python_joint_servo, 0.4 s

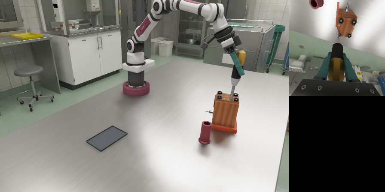R joints 16 40 59 3 65 -57, 600 -100 278, 50 15 -85, -28 96 1, 33. Camera 745 -935 530, -53 73 -43, 81 59 0
arm.servo_j([0.279, 0.701, 1.029, 0.046, 1.132, -1.001])
arm.gripper.move(0.033)

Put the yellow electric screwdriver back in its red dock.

arm.servo_j([0.279, 0.697, 1.000, 0.023, 1.165, -0.999])
arm.gripper.move(0.001)
